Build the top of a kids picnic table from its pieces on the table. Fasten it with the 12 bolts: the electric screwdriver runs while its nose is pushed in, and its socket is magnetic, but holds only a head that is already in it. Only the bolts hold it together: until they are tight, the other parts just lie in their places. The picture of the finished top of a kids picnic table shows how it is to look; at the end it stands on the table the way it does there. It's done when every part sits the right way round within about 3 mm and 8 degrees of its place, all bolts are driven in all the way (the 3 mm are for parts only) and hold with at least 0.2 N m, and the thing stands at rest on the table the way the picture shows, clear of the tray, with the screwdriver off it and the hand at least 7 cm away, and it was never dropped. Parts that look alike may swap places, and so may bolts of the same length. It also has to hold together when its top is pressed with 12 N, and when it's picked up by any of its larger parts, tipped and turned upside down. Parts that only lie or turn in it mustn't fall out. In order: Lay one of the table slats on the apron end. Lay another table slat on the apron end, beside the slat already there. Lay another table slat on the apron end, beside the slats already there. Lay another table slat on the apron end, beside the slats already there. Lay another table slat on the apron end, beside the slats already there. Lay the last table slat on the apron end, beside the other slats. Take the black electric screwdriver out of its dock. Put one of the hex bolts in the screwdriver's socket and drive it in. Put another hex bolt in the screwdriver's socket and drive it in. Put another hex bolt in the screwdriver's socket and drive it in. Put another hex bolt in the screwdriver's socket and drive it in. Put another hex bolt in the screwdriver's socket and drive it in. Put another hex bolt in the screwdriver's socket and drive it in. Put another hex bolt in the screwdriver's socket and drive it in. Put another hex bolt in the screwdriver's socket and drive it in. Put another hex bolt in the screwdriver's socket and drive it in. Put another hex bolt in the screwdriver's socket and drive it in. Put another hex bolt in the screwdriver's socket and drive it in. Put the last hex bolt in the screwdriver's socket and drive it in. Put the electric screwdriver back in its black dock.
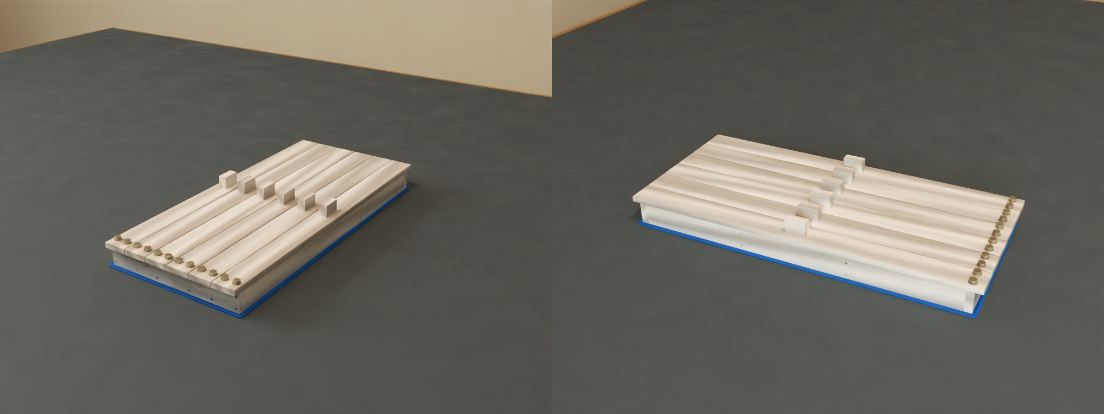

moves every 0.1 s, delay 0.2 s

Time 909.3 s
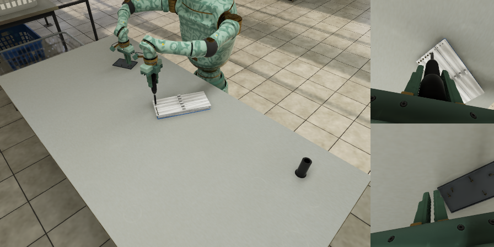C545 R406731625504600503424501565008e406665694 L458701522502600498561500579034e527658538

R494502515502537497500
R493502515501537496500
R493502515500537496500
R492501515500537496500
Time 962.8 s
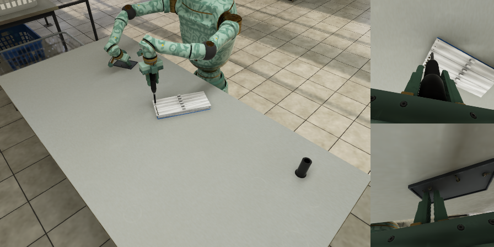C545 R402741639527583550412499548008e409666673 L457702525501600497587500548034e526662539

hold
hold
hold
hold
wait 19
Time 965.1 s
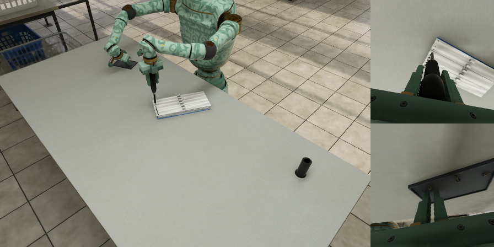C545 R402741639527583550412499548008e409666673 L457702525501600497587500548034e526662539

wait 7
L501499501
R501500501 L500500501
R500501501 L500501500
R500502501 L500502501
hold
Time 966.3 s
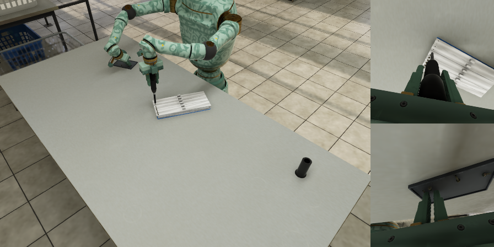C545 R402742639527583550412499548008e409666673 L457702525501600497587500548034e526663539

R501502500 L501500501
L501500500
R501501501
L501500501
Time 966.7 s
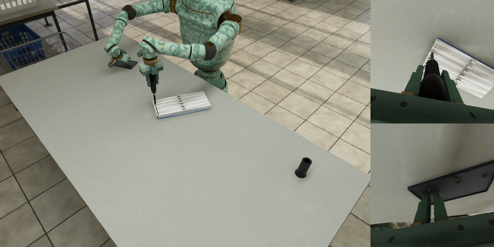C545 R402743639527583550412499548008e409666673 L457703525501600497587500548034e526664539

R500500501 L501499501
R500500500
hold
R501500500500500500503
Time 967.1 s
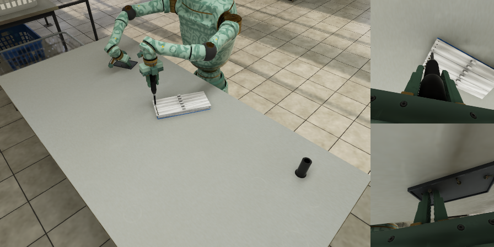C545 R402743639527583550412499548008e409667673 L457704525501600497587501548034e526664539

R501500501500500500503
R501500501500500500496
hold
hold
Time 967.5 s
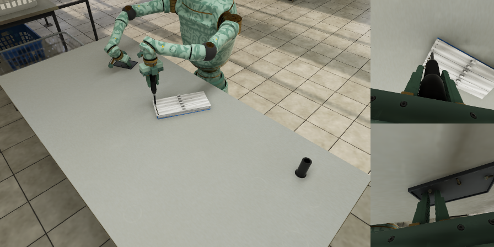C545 R402743639527582550412499548011e409667673 L457704525501600497587501548034e526664539

hold
R500500500500500500495
hold
hold
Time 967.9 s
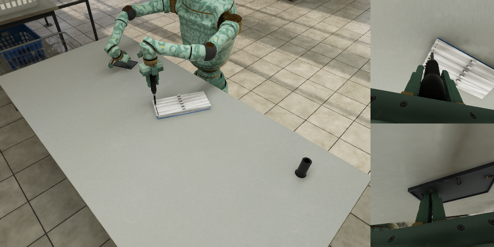C545 R402743639527582550412499548004e409667673 L457704525501600497587501548034e526664539

R501500501
hold
hold
hold
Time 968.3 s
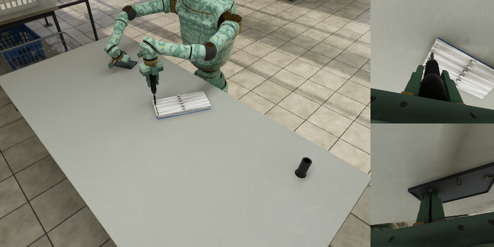C545 R402743639527582550412499548002e409667672 L457704525501600497587501548034e526664539

hold
hold
hold
hold
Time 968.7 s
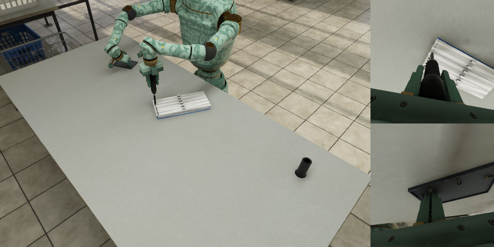C545 R402743639527582550412499548002e409667673 L457704525501600497587501548034e526664539

hold
hold
hold
hold
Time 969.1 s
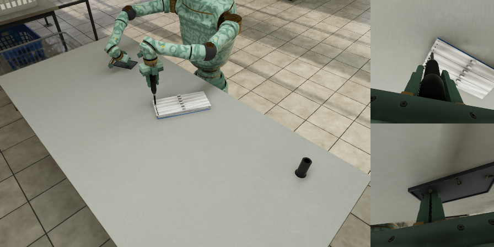C545 R402743639527582550412499548002e409667673 L457704525501600497587501548034e526664539

hold
hold
hold
hold
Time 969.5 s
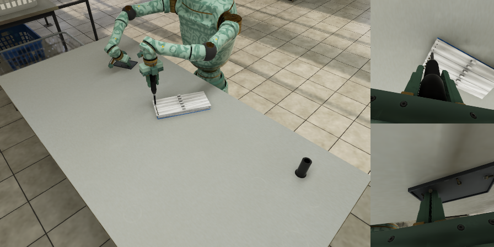C545 R402743639527582550412499548002e409667673 L457704525501600497587501548034e526664539

hold
hold
hold
hold
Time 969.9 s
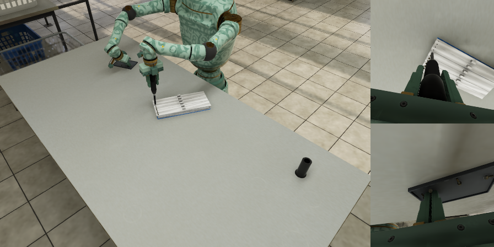C545 R402743639527582550412499548002e409667673 L457704525501600497587501548034e526664539

hold
hold
hold
hold
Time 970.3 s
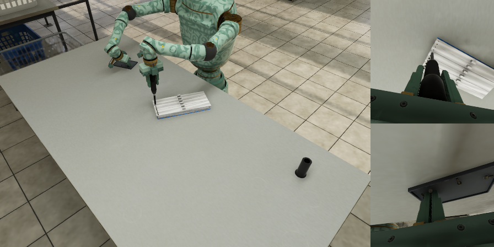C545 R402743639527582550412499548002e409667673 L457704525501600497587501548034e526664539

hold
hold
hold
hold
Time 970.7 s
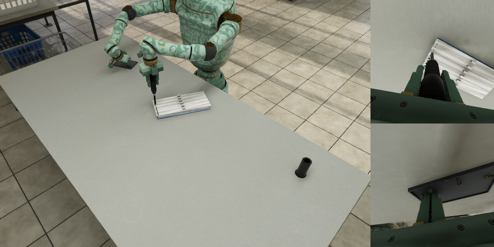C545 R402743639527582550412499548002e409667673 L457704525501600497587501548034e526664539

R500499501
R501496501 L500500500
R501492500 L500501500
R501487499499499500500 L501501501
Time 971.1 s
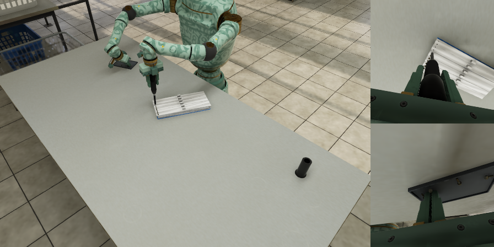C545 R402743639527582550412499548002e409666673 L457704525501600497587501548034e526664539

R502484496497497501500 L501500501
R505483489493493503500 L501500501
R509484481489488504500 L501501501
R512488472484483505500 L501502501
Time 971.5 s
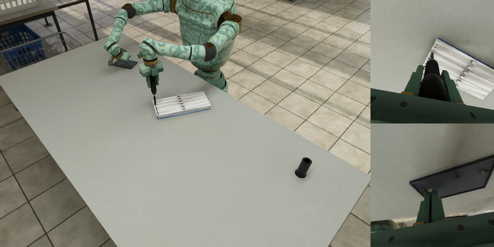C545 R403738638524584548411500545002e408662675 L457705525501600497587500548034e526665539

R515492465479479505500 L501503500
R518494460476476504500 L501504500
R520494457475475503500 L500505500
R520494457475475501500
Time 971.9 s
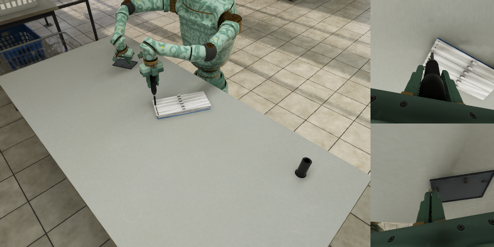C545 R407734627509594533403501524002e408659677 L457705525501600497588501548034e527665539

R520494458475476498500 L500504500
R522494458474475495500 L500504501
R525494458474474493500
R525494459476475492500
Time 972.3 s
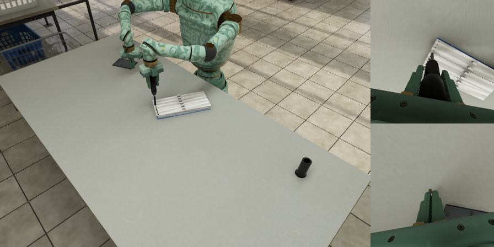C545 R415731609501600499401501487002e407661679 L457706525501600497588501548034e526665539

R525493460477476490500
R527491459478475486500 L501504500
R527491461479475484500
R524492465481478485500
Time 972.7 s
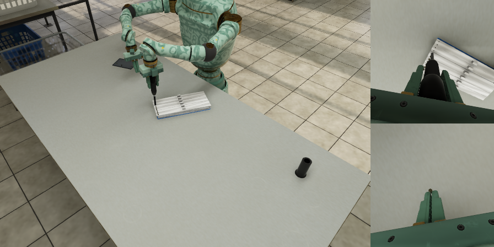C545 R427728589522591465415500448002e408671678 L457706525501600496587501548034e526665539

R520493472485482487500
R514495481490487490500 L500504500
R509497488494492494500
R505498494497496497500
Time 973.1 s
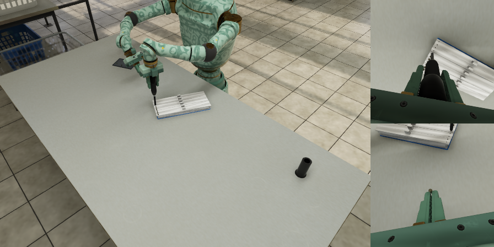C545 R436724575551574456435500424002e412679670 L457706525501600497588501548034e526665539

L500505500
hold
hold
hold
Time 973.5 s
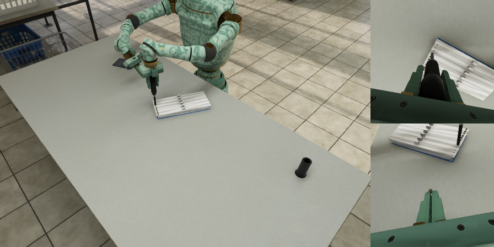C545 R438723573556570456439499421002e413680668 L457706525501600497588500548034e526665539

hold
L501504501
hold
hold
